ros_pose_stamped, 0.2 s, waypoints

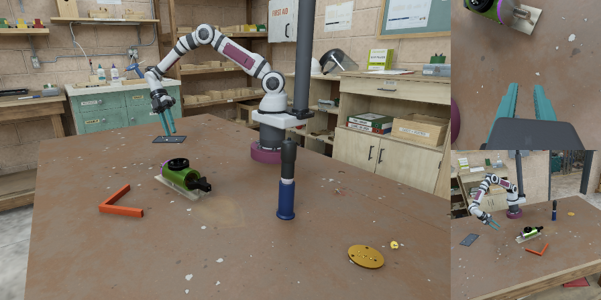R 337 -210 115, 1 58 -81, 51 -70 -50, 21. Camera 679 774 408, -48 -80 -35, -85 52 -3
pose: {position: {x: 0.3370, y: -0.2096, z: 0.1147}, orientation: {x: -0.919, y: -0.249, z: -0.084, w: 0.294}}
gripper: {position: 0.0210}

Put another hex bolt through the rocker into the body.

pose: {position: {x: 0.3259, y: -0.2621, z: 0.0984}, orientation: {x: -0.911, y: -0.324, z: -0.098, w: 0.234}}
